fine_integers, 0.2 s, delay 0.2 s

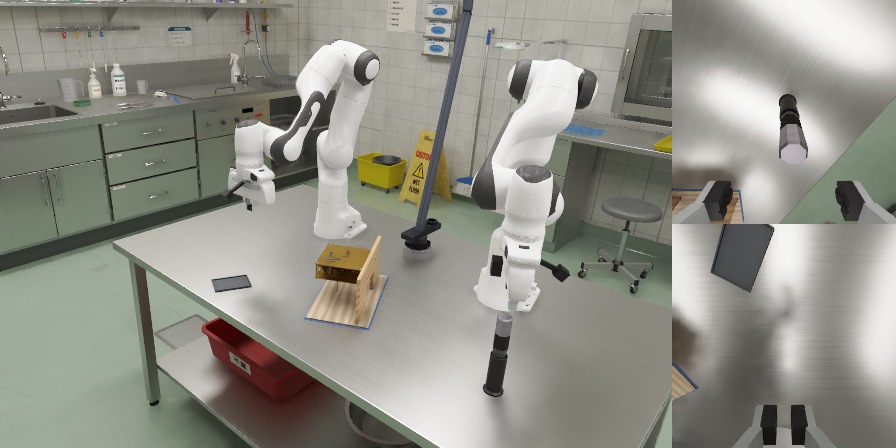R 442 -374 201, 0 1 -100, 0 -100 -1, 10. L 455 547 258, 1 -1 -100, 87 50 0, 80. Camera 1508 967 858, -68 -62 -39, -68 73 3
44228,-37446,20092,-31355,-24,57,1034,45486,54693,25843,15691,27108,-18,7952

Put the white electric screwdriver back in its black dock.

44220,-37425,20104,-31365,-26,57,1034,44707,54606,27087,15717,27134,-88,7952
